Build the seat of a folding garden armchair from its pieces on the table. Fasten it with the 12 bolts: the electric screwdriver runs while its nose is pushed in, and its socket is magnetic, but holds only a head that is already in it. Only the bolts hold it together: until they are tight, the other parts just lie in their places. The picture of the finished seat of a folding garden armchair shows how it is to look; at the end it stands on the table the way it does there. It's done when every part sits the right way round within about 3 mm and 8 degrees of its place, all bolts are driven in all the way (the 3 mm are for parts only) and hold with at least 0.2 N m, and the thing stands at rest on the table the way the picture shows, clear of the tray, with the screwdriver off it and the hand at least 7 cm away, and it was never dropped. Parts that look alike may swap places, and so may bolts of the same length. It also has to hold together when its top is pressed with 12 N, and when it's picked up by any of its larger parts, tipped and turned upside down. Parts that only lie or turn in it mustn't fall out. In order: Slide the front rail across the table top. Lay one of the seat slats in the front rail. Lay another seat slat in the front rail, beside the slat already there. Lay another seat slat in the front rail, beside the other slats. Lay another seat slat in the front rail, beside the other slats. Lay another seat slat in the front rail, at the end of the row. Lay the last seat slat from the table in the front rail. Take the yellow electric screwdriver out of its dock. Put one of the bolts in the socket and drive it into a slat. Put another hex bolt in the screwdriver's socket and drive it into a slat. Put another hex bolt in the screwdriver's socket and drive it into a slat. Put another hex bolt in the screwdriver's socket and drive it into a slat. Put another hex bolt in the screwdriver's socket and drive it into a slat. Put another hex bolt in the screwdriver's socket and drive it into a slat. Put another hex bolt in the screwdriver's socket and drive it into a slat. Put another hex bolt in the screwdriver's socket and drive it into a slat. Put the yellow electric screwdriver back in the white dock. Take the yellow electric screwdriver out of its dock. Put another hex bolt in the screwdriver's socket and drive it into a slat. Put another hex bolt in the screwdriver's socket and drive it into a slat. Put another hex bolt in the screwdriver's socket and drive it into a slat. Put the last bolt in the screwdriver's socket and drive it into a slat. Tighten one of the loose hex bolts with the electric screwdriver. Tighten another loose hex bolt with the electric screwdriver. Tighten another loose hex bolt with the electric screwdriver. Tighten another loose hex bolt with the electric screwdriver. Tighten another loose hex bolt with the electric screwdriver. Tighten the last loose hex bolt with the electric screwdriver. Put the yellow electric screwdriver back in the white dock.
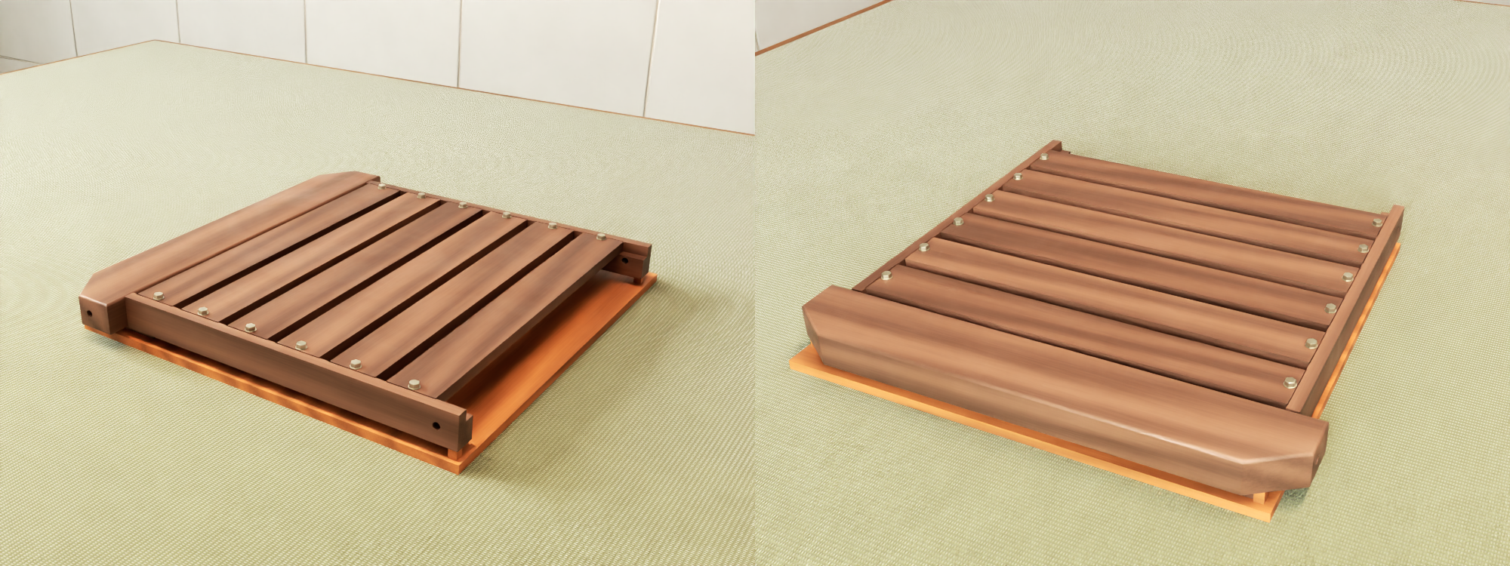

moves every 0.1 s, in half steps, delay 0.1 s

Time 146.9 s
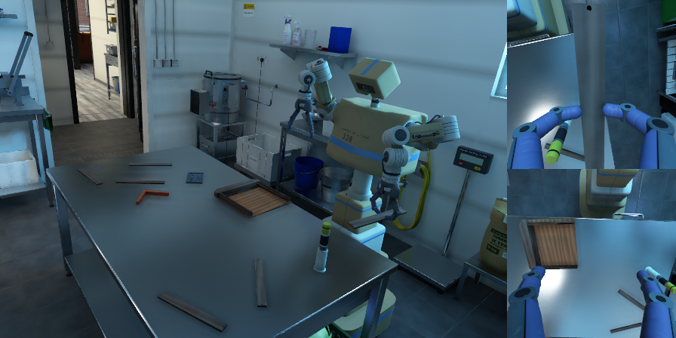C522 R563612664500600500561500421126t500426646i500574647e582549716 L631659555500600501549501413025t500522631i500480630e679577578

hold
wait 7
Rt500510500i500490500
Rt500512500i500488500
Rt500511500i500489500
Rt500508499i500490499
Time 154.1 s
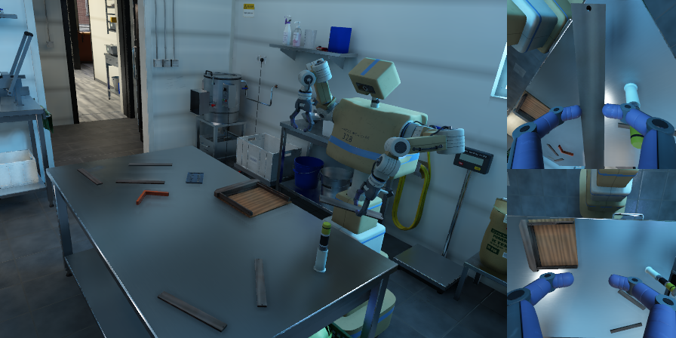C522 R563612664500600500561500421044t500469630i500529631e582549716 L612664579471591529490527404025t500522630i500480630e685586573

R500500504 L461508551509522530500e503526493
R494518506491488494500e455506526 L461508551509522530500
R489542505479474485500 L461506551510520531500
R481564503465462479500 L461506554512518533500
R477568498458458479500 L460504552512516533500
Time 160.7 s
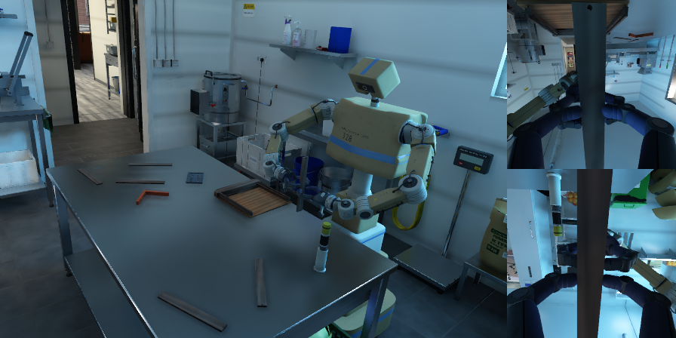C522 R569666633560498420580500560027t500476629i500520630e546637741 L567671636429497571429501429023t500522630i500481630e669642586

Rt500509497i500486494
hold
Rt500509497
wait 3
Ri500485493
hold
Lt500494496i500508496
Lt500499500i500501500
Lt500502500i500498500
Lt500504500i500496500
Lt500509500i500490500
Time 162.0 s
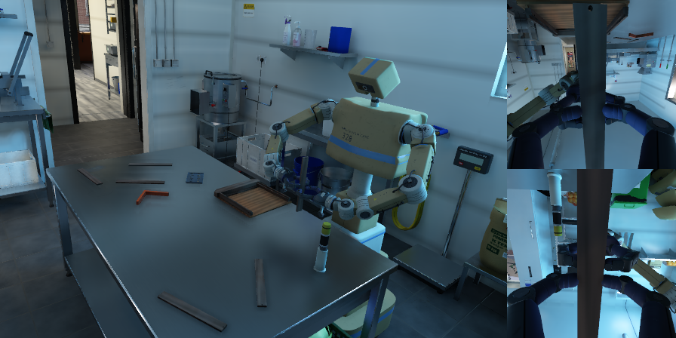C522 R569666633560498420580500560026t500477630i500519630e546637741 L568671636429497571429501429026t500523631i500480630e669642586

Lt500509500i500490500
Lt500505500
hold
hold
hold
L510498494
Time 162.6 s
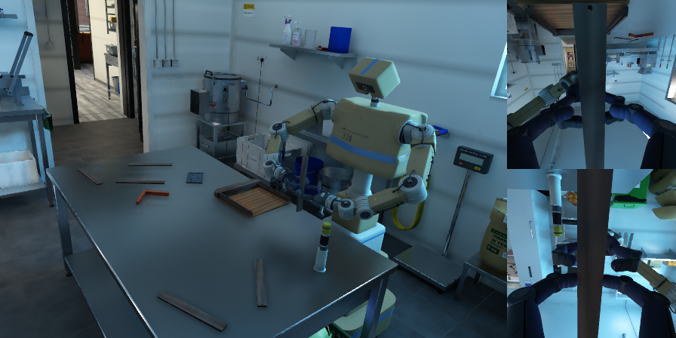C522 R569666633560498420580500560026t500477630i500519630e546637741 L568671636429497571429501429044t500531630i500470630e669642586

L527498478499500498500
L544498460494500494500
L556498446486502485500
R498496508504500502500i500486494 L558498439478502476500
R486498526513500509500 L552498443472502471500e533412455
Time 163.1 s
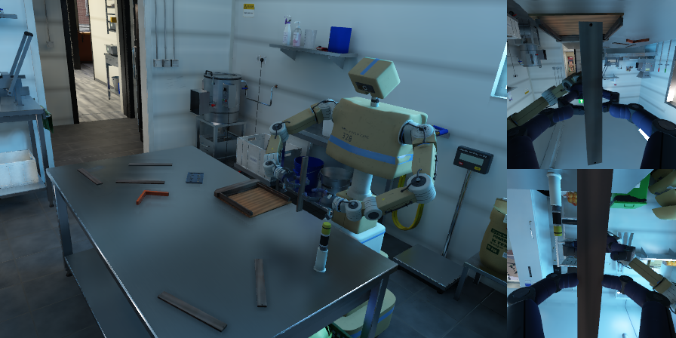C522 R569666633560498420580500560026t500477630i500519630e546637741 L575672628429504571429501429044t500531630i500470630e676636581

R470500543519500514500e469448529 L544498450468502468500
R460500556523500518500 L541498453466500465500
R456502561526500519500 L540498455466500465500
R455502564527500521500 L540500458466502465500
R453502563527498521500 L536504460465502463500
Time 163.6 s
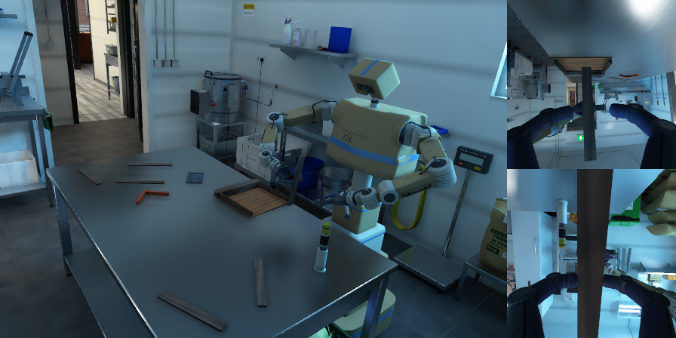C522 R563667642558516420581500559026t500477630i500519630e540624750 L586673615434538565430501429044t500531630i500470630e685615572

R453502561527498521500 L529506467466502465500
R453502561527498521500 L524510471466502465500
R454502562528498522500 L520514475466502465500e449440513
R455500564528498522500e498436511 L518516479465500463500
R457502563527500521500 L514518481465500463500e431452525
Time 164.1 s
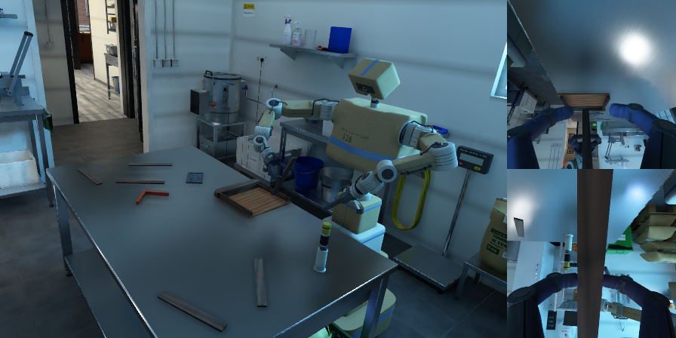C522 R549670661552548429581500559026t500477630i500519630e537608759 L595677604454575547430501429044t500531630i500470630e680599572

R456500561527500521500 L512516485464500466500
R456508561530498521500 L514526489466500465500
R454500558528498522500e503462493 L508522490466500465500
R458506560527498521500 L508528490466500465500
R458510560529500519500t500509496e501482490 L506526494468500468500
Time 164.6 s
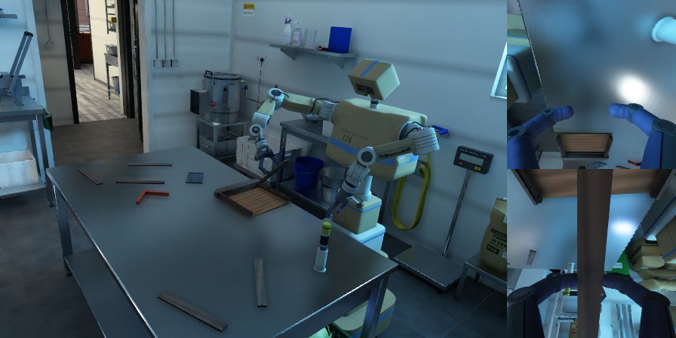C522 R538672675542570442581500559026t500477630i500519630e538596762 L598683600477595524430501428044t500531630i500470630e662590580

R458518560529500519500 L505522497474500474500e427514549
R457520556526498519500e500494481 L503512498481500481500
R458524553525498520500
R458526550523500518500e498506478 L504500500496502498500
R459524547523500518500
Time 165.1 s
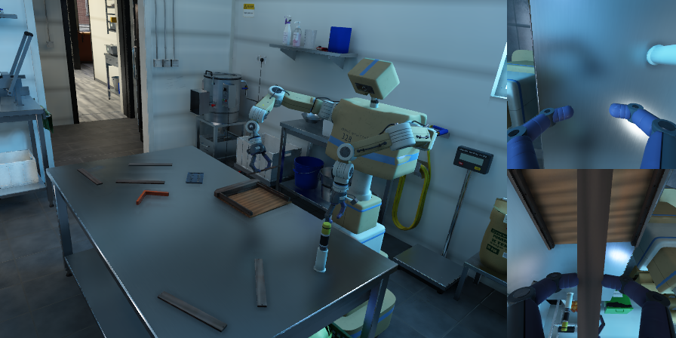C522 R525678693528588462581500559026t500477630i500519630e539592762 L600689597500600502430501428044t500531630i500470630e647590590

R459528547522500517500e496514472
R459532547522500517500 Le497510502
R460532549522500517500
R461532551522498517500
R460528552522500517500
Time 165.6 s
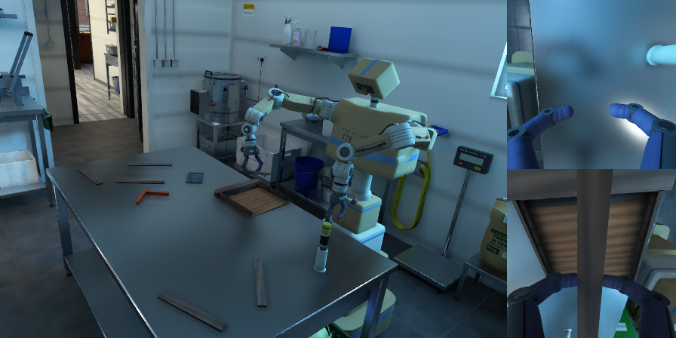C522 R513687707515597481581499559026t500477630i500519630e538596758 L600690597501600501430501429044t500531630i500470630e647591590

R461530551521500515500e498524478
R463526547519500514500
R470520538516500514500
R482508523511500510500
R494506513
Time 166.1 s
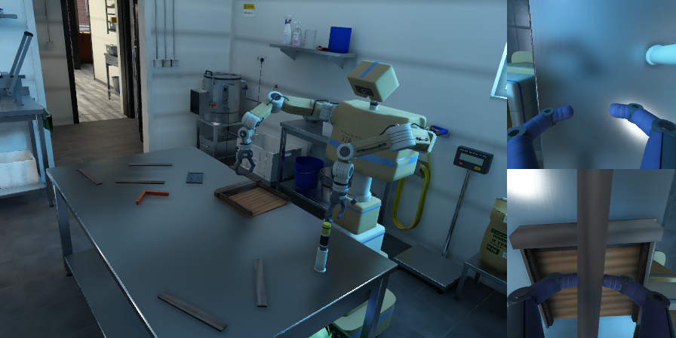C522 R502694719503600497581499559026t500477630i500519630e537599754 L600689597500600501430501429044t500531630i500470630e648591590

hold
hold
hold
hold
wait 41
R503496501501504502500
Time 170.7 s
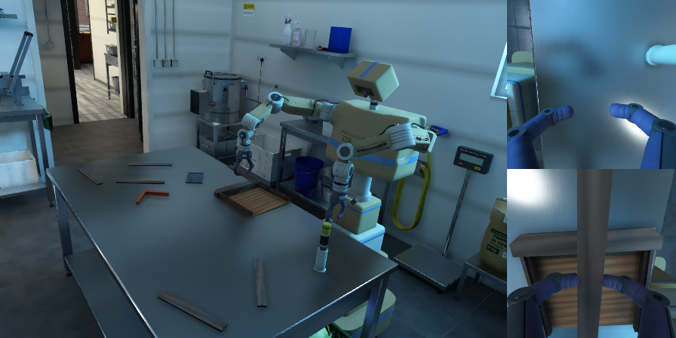C522 R501695721501600500581499559026t500477630i500519630e537600754 L600689597500600501430501429044t500531630i500470630e648591590

R503498498502514503500
R505500497505524504500e500518488
R506502498505532504500
R506502498506536506500
R504500495504538507500
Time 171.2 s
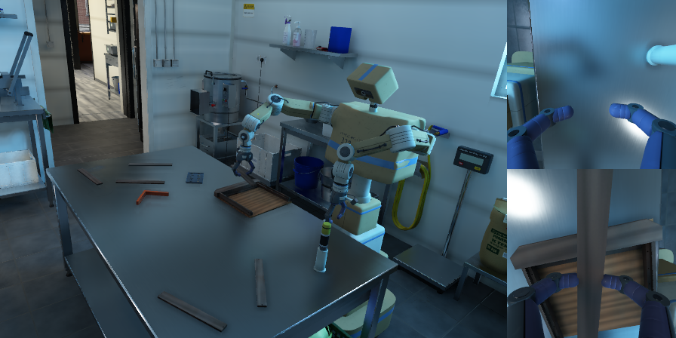C522 R501696721498600503590500543026t500477630i500519630e537602753 L600689597500600501430501429044t500531630i500470630e648593590

R505504497506536506500
R503504498507536507500
R505504497505536508500 L503498501
R505504497504536510500
R504504500504536510500
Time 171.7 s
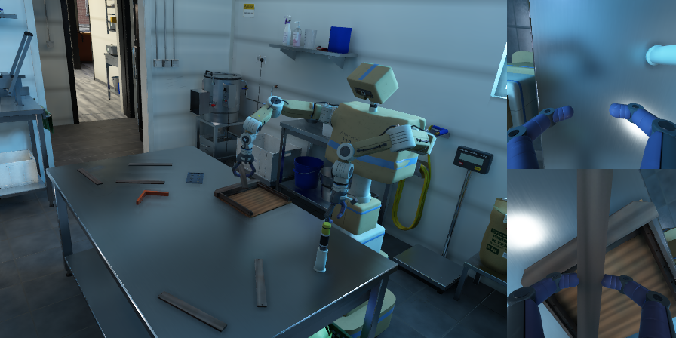C522 R501698720494599509599504514026t500477630i500519630e537604750 L600689597500600501430501429044t500531630i500470630e648592590

R505504497504536510500e503506475
R505504497504536510500
R504504495504534510500
R504508500504536510500
R503504498503536512500
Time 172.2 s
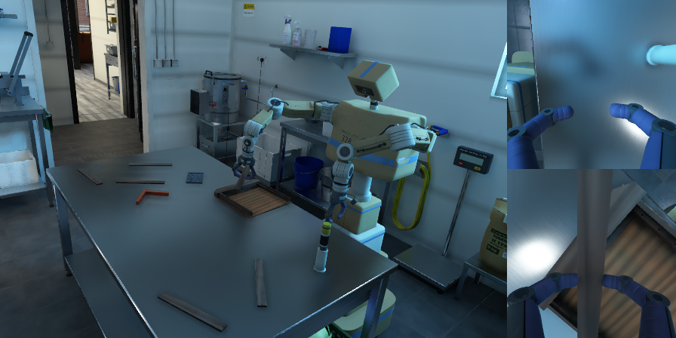C522 R501700719490598515598512482026t500477630i500519630e537606746 L600689597500600501430501429044t500531630i500470630e647592590

R503504498501536513500
R506506498501536513500
R505510497500534512500
R504510495500534512500
R505512497501534513500
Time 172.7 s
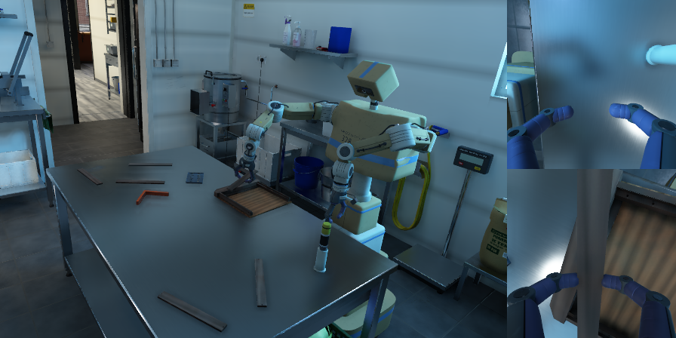C522 R501703718485597521583524449026t500477630i500519630e538610743 L600689597500600501430501429044t500531630i500470630e648591590

R505516497501536513500
R505522497500532512500
R503528498501520509500
R502526499500510507500
R503512501499504503500
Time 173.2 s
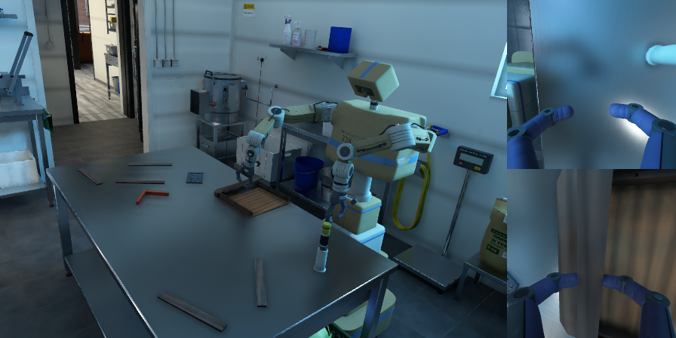C522 R501709718482595526565531430026t500477630i500519630e539615738 L600689597500600501430501429044t500531630i500470630e648591590

hold
hold
R503496501
hold
hold
hold
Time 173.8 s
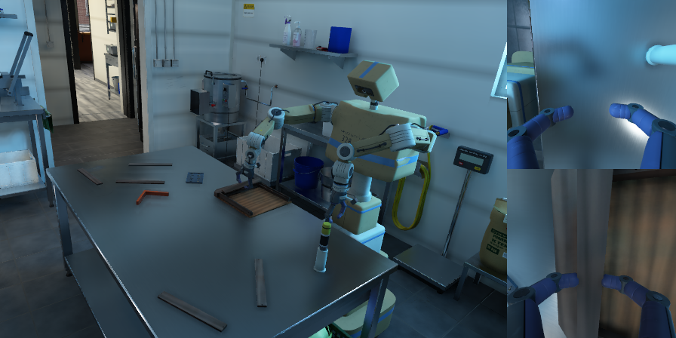C522 R501711718482595526564531430026t500477630i500519630e540617737 L600689597500600501430501429044t500531630i500470630e648591590

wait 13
R503500501t500509495
R503506501501500502500
R503510501
R503508501499498503500
R503504501499498503500
R502500499t500508496
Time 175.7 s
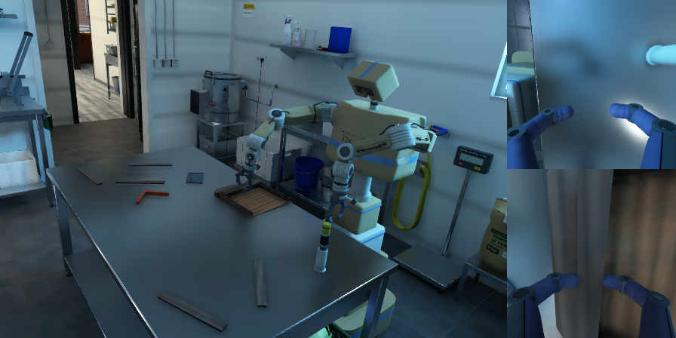C522 R501713717481595526564532430026t500477629i500519630e540618736 L600689597500600501430501429044t500531630i500470630e648591590

R502500499
R502500499498500501500
R502502499498500504500
R502502499496500505500
R502500499
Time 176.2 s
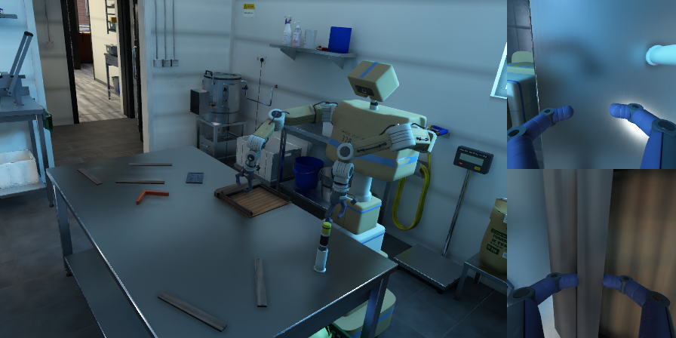C522 R500714717479594525564533430026t500477629i500519630e540619737 L600689597500600501430501429044t500531630i500470630e648591590

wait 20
Rt500507497i500489495
Rt500502499i500496499
Rt500499500i500501500
Rt500497500i500503500
Rt500495500i500505500
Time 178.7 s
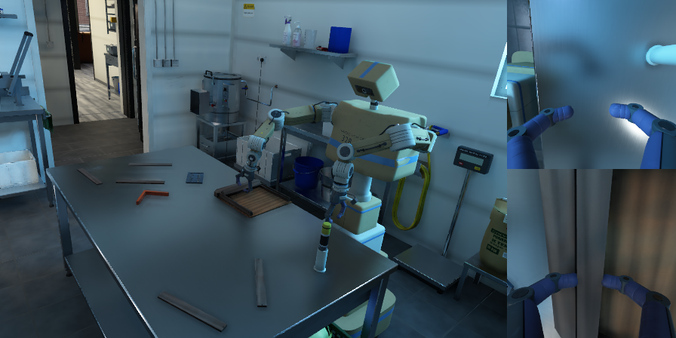C522 R500715717478595524563533430027t500476629i500520630e540619738 L600689597500600501430501429044t500531630i500470630e647591590

Rt500495501i500507500
Rt500498501
Rt500501500i500503500
Rt500501500i500502500
hold
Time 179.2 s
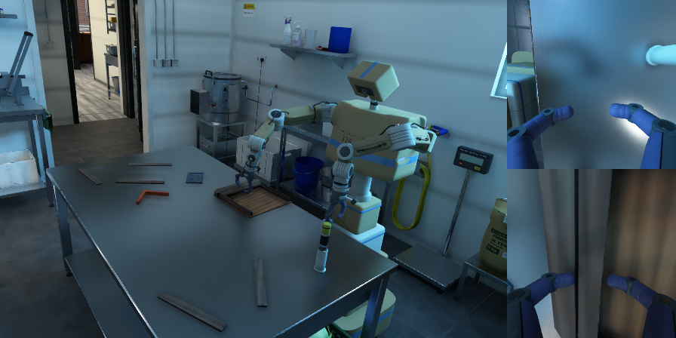C522 R500715717478595524563533430039t500472630i500527631e540619738 L600689597500600501430501429044t500531630i500470630e648591590

R503494501t500497500i500503500
R504488502
R504482502499500498500t500498500
R502468503490500492500
R502452503482500483500
R499438503477500479500
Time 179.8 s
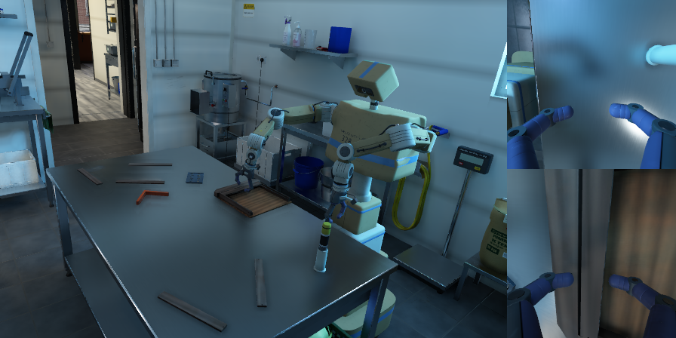C522 R500713717479595523564531429044t500469630i500530631e539617740 L600689597500600501430501429044t500531630i500470630e648591590

R499436503476500477500
R502442503477500479500
R502454503479500482500
R501472502487502487500
hold
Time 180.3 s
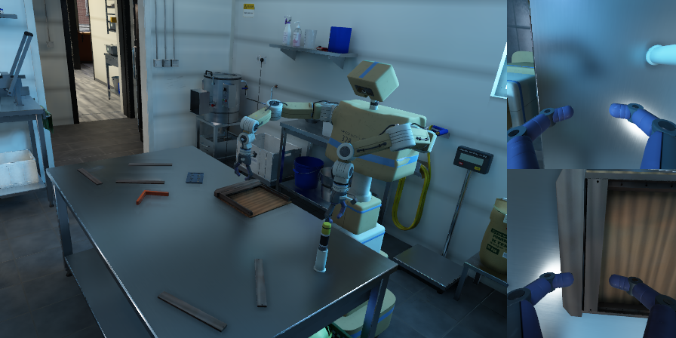C522 R500698717497600501567503426044t500469630i500530631e537609752 L600689597500600501430501429044t500531630i500470630e648591590

R504496500500500500500
hold
hold
hold
hold
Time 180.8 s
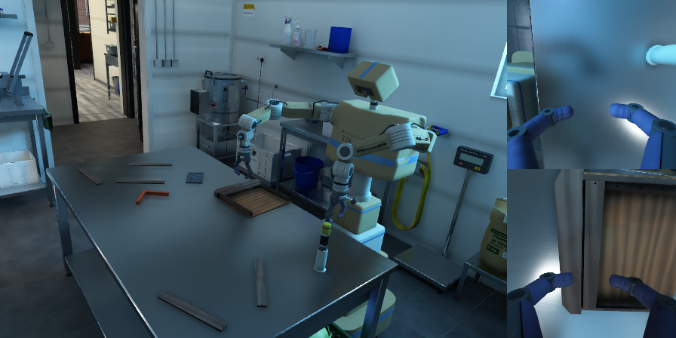C522 R500696717500600499567499425044t500469630i500530631e537608752 L600689597500600501430501429044t500531630i500470630e648591590

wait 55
L503482501
L503460501
L503432501
L503410501
L503400501
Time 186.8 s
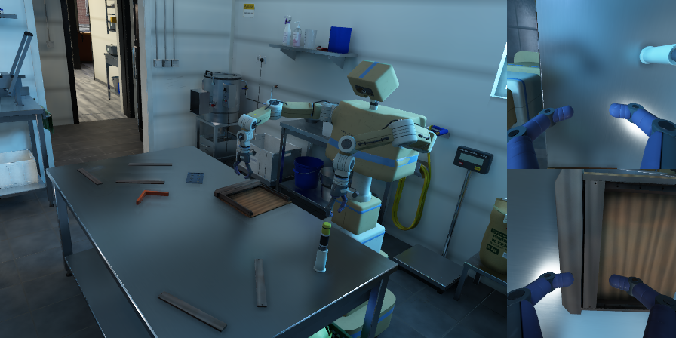C522 R500697717500600499567500425044t500469630i500530631e537608752 L600679597500600501430501429044t500531630i500470630e649587590

L503406501
L501420502
L503442501
L504468500
hold
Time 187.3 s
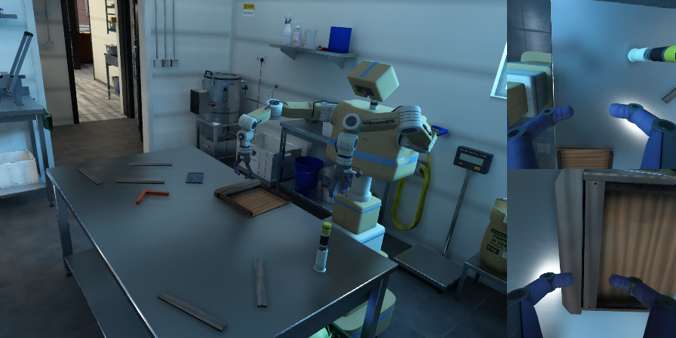C522 R500697717500600499567500425044t500469630i500530631e537608752 L599659598500600501430500429044t500531630i500470630e653575594

hold
hold
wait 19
B498504497
B496511492
B493518486
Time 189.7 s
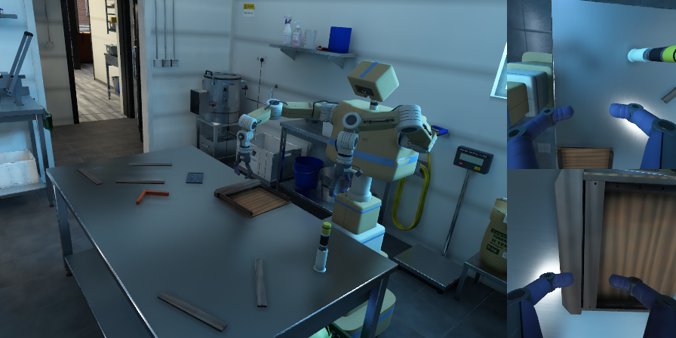C522 R500697717500600499566499425044t500469630i500530631e538608752 L599659598500600501430501429044t500531630i500470630e653574594

B489525481
B486533475
B484540469
B482545465
B480552460
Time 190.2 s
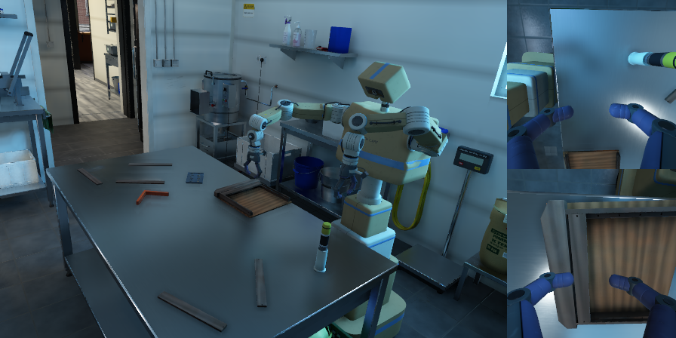C522 R515696721500600499561500420044t500469630i500530631e555608753 L605659594500600501424501435044t500531630i500470630e658574586

B478556458
B477560454
B475564452
B475566450
B475566450
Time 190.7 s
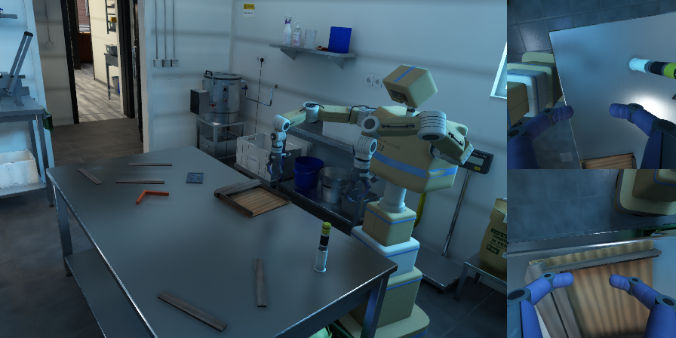C522 R546697726500600499547500412044t500469630i500530631e591608751 L615659586501600501415501448044t500531630i500470630e666574570

B475567449
B475565451
B475565451
B476562453
B478557457
